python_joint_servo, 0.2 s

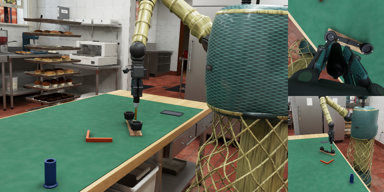R joints 143 38 14 138 -81 -40 64, 487 -267 230, -2 -1 -100, 6 -100 0, 32. Torso joints 733. Base. Camera 775 1249 523, -21 -96 -20, -98 20 5
arm.servo_j([2.498, 0.670, 0.243, 2.406, -1.416, -0.697, 1.110])
arm.gripper.move(0.032)
torso.move(0.733)
base.move(0.000, 0.000, 0.000)

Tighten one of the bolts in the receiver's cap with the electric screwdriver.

arm.servo_j([2.492, 0.667, 0.243, 2.407, -1.426, -0.689, 1.121])
arm.gripper.move(0.022)
